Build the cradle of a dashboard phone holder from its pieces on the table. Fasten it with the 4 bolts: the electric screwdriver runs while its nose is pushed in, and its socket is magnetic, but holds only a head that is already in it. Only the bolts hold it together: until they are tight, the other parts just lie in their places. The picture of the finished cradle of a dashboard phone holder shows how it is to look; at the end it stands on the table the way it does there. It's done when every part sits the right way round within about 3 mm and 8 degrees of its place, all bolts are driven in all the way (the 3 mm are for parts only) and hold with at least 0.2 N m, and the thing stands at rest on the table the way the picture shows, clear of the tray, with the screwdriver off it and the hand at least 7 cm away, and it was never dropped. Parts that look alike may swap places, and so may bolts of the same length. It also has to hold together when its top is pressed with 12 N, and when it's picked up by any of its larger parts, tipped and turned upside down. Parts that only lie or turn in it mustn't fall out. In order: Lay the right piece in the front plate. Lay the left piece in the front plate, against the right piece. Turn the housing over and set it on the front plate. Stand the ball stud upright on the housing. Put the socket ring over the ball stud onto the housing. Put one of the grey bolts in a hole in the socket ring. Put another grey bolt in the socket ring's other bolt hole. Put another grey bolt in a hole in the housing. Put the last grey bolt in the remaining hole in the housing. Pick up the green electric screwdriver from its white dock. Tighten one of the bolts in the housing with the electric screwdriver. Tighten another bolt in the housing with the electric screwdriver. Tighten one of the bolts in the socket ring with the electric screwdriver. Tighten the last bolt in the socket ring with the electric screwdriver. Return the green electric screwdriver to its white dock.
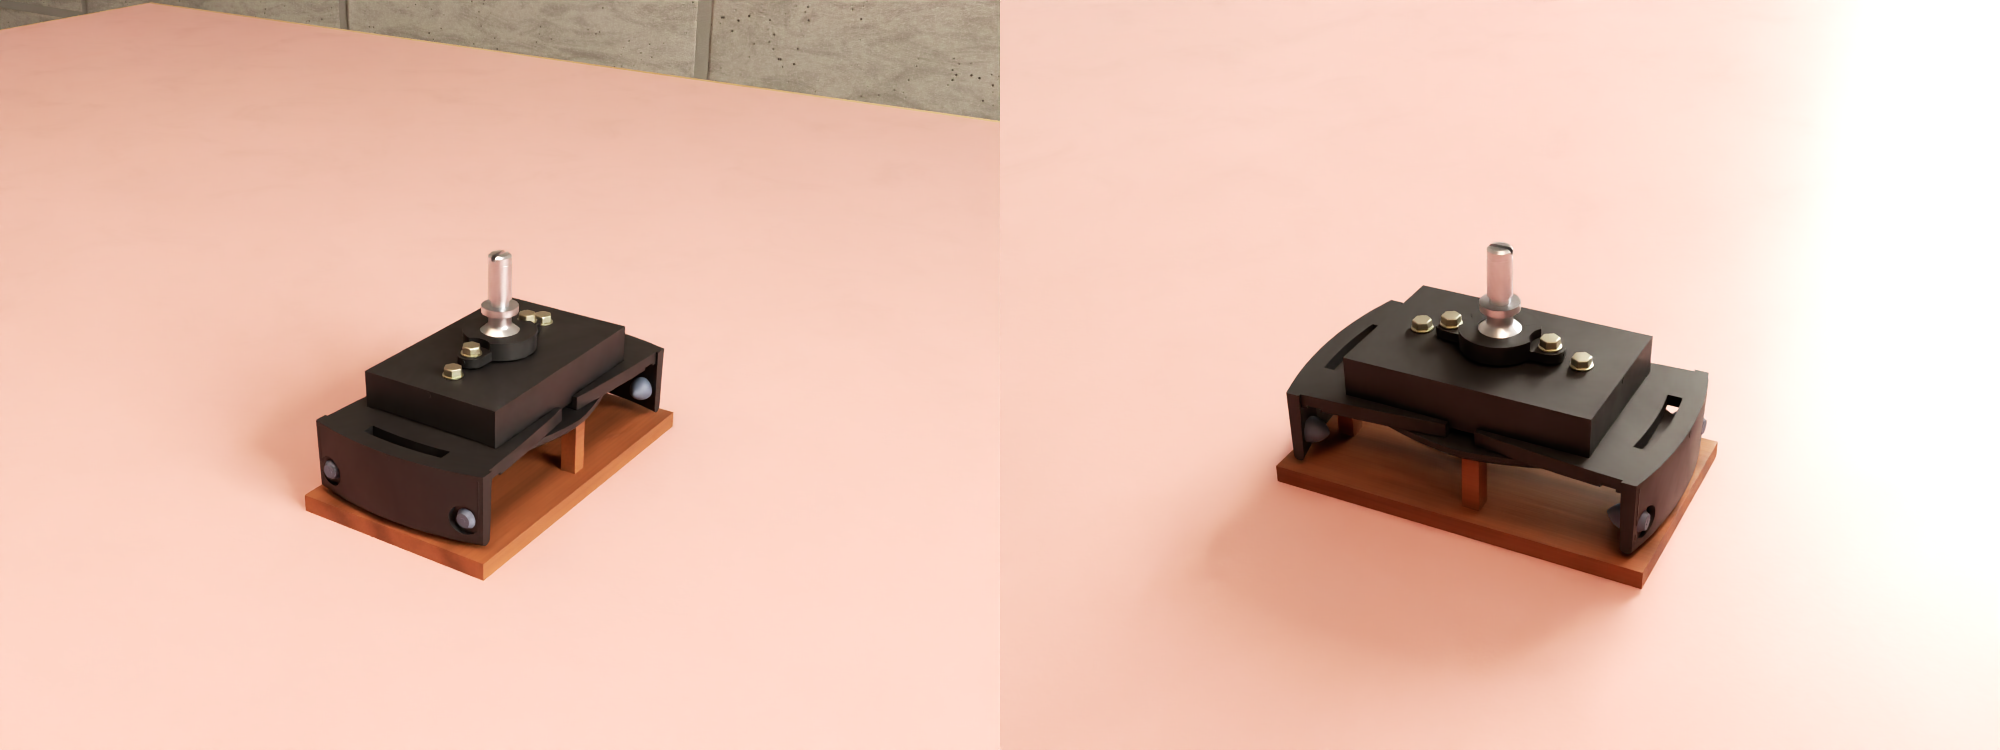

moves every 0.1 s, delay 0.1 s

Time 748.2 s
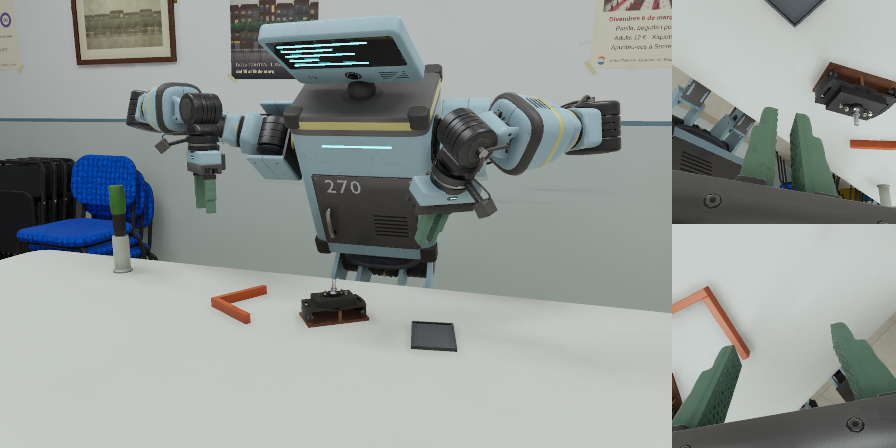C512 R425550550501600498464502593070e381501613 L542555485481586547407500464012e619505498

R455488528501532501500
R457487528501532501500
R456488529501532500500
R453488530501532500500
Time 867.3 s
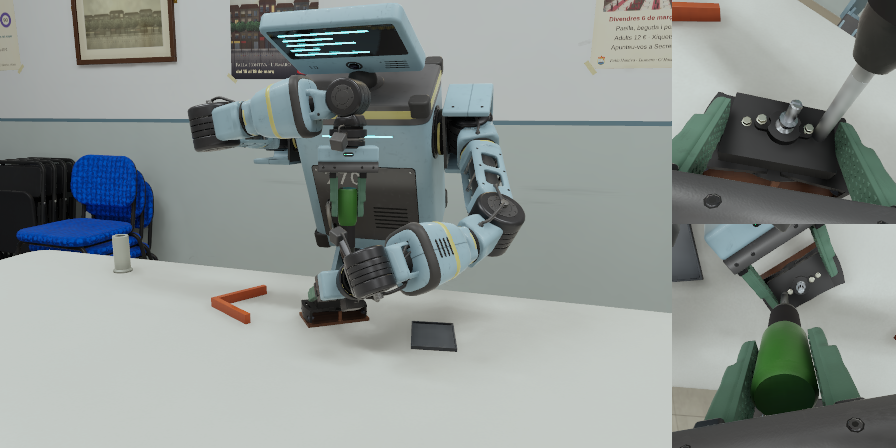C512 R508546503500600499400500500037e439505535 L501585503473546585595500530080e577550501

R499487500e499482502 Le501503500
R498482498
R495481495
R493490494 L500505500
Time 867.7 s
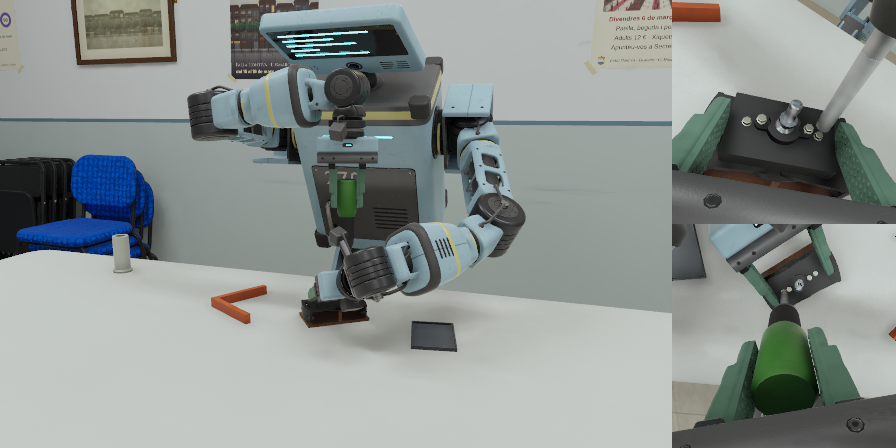C512 R507541502500600499400500500037e439499536 L501585503473546585595500530080e577550501

R493494492 L500506500
R494498493
hold
R499500499
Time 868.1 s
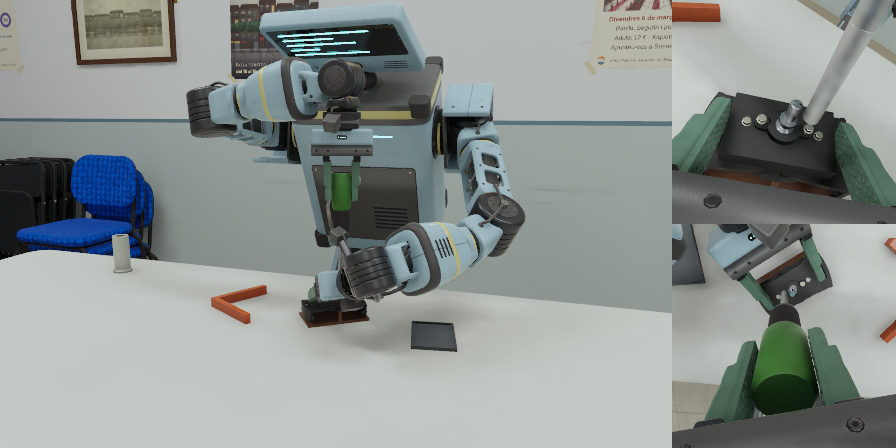C512 R504538500500600499400500500037e438498536 L501585503473546585595500530080e577550501

hold
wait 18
R499499500
R498499500
R498499500
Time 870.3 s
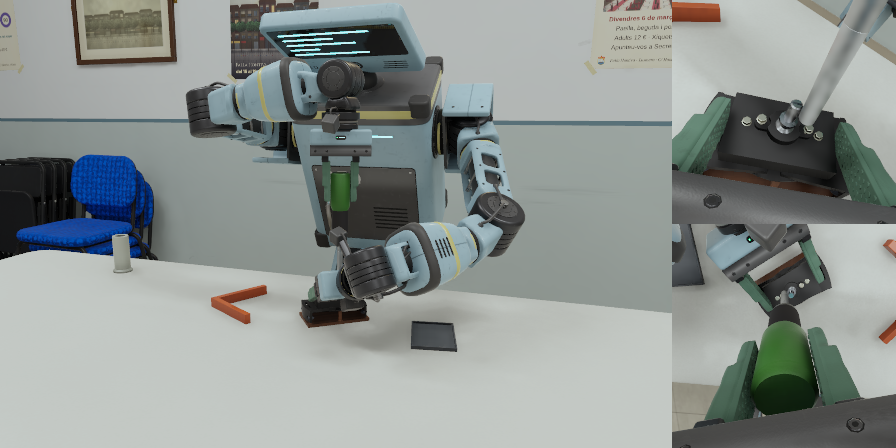C512 R504539500500600499400500500037e438498536 L501585503473546585595500530080e577550501

hold
hold
hold
hold
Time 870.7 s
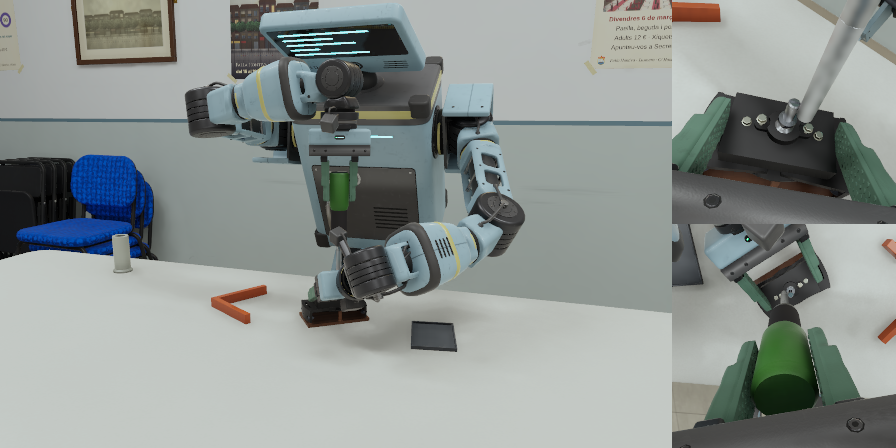C512 R504539500500600499400500500037e438498537 L501585503473546585595500530080e577550501

hold
hold
hold
hold
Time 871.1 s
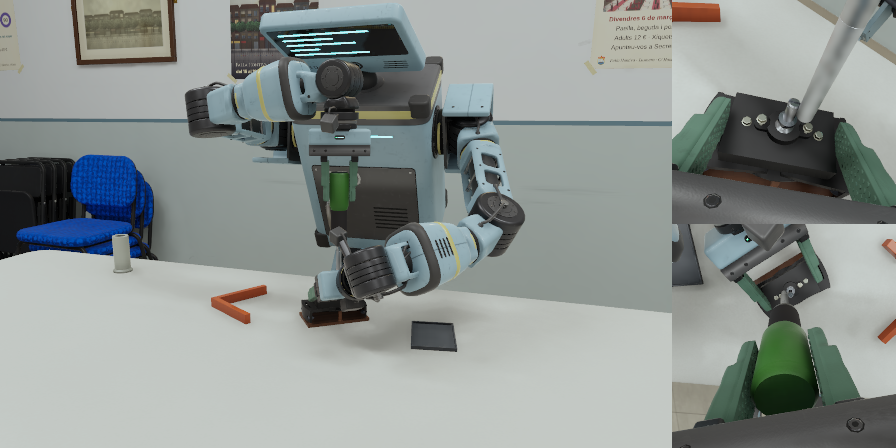C512 R504539500500600499400500500037e438498537 L501585503473546585595500530080e577550501

hold
hold
hold
hold
hold
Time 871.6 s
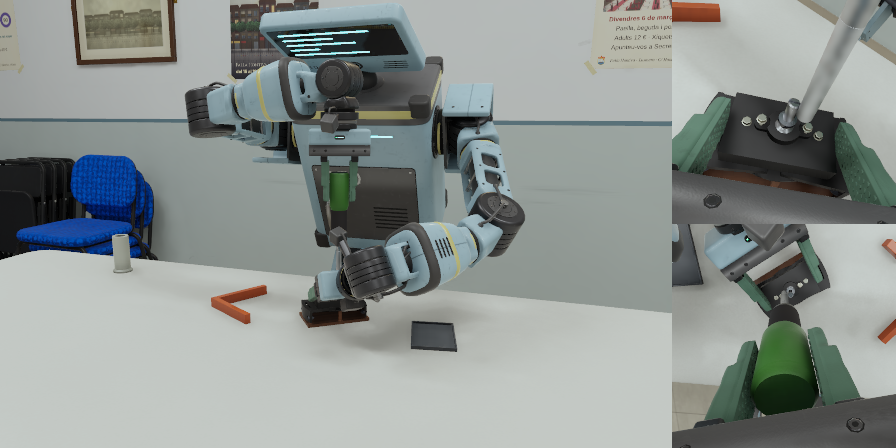C512 R504539500500600499400500500037e438498537 L501585503473546585595500530080e577550501

hold
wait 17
R499499500
hold
hold
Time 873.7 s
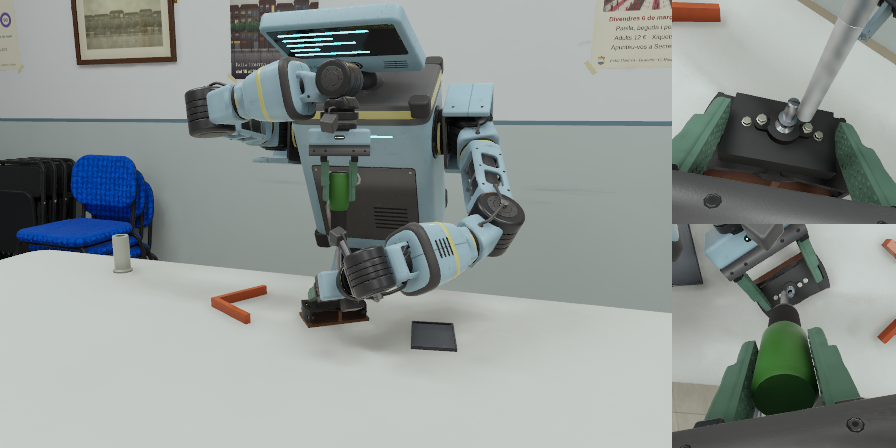C512 R503539500500600499400500500037e437498537 L501585503473546585596500530080e577550501

hold
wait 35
R501500499
R502500499
R504502502
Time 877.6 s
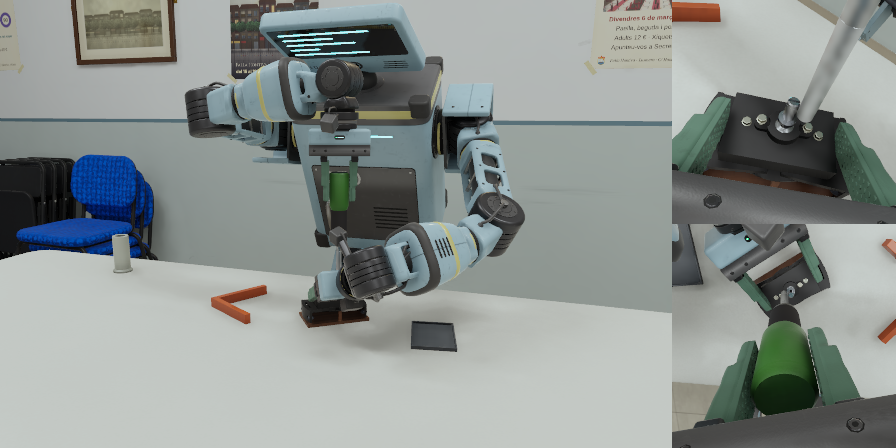C512 R504539500500600499400500500037e438498536 L501585503474546585596500530080e577550501

R505505505
R504507505
R502507502
hold
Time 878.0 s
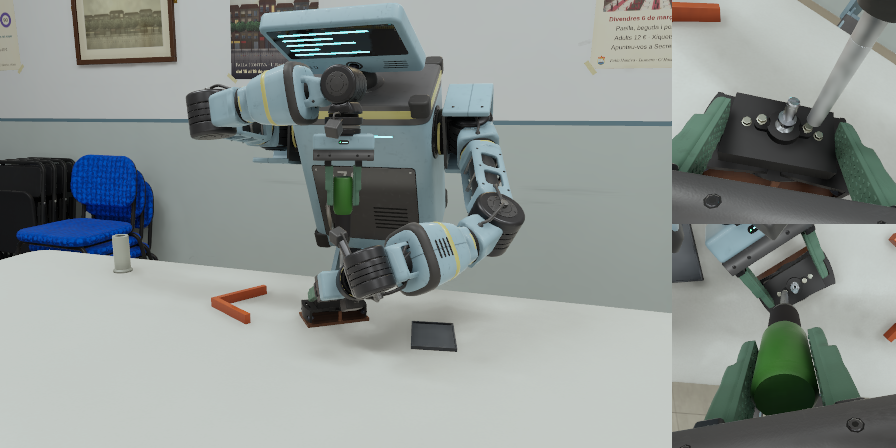C512 R506542502500600499400500500037e438500536 L501585503474546585596500530080e577550501

hold
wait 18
R499500500
R499501500
R499501500
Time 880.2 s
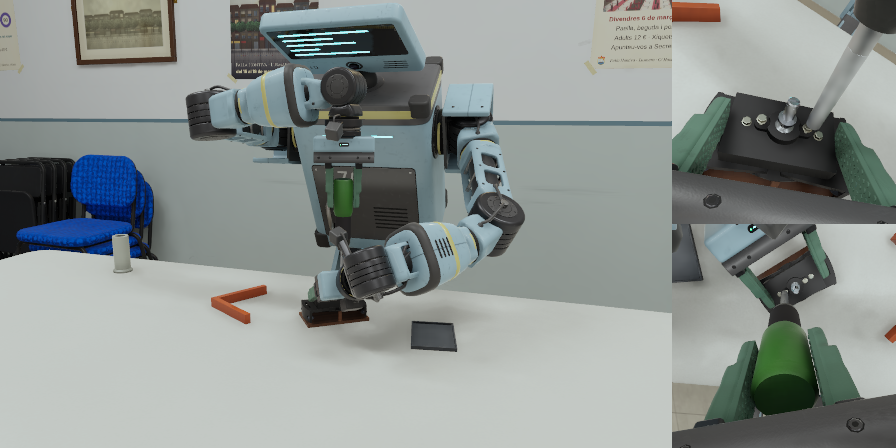C512 R506542502500600499400500500037e438500536 L501585503474546585596500530080e577550501

hold
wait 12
R499499499
R499500498
hold
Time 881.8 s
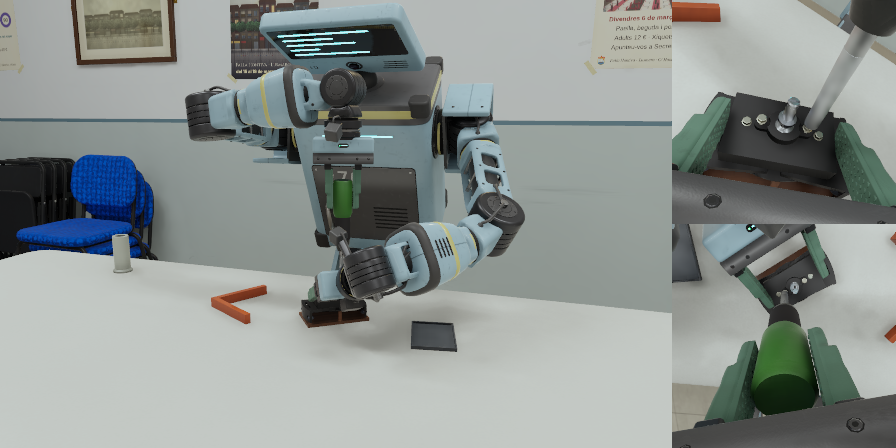C512 R505542502500600499400500500037e438500536 L501585503474546585596500530080e577550501

hold
R500499500
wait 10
R500500499
R500501499
